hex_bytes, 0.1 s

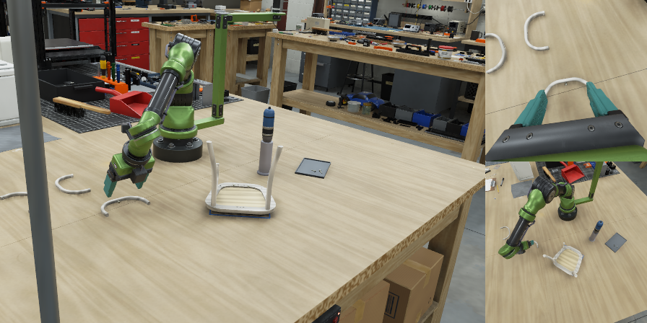R -276 534 1154, -34 84 43, 76 -3 65, 76. Camera 596, 2 36 93, 100 -6 0

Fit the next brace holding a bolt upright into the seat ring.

8137FF7AE81294280C21D
